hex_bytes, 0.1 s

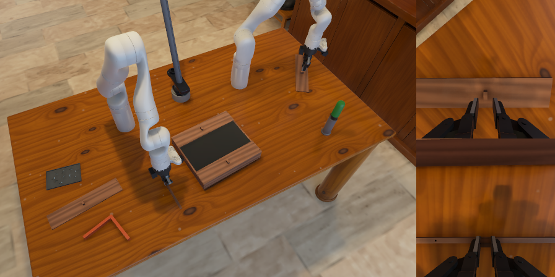R -181 1175 613, 0 100 0, 52 0 -85, 17. L 548 1143 1314, 0 100 0, -16 0 -99, 25. Camera 1966, 0 82 58, 100 -1 0

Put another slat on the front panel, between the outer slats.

800800800800800800FFF8027FE859800800800B5E
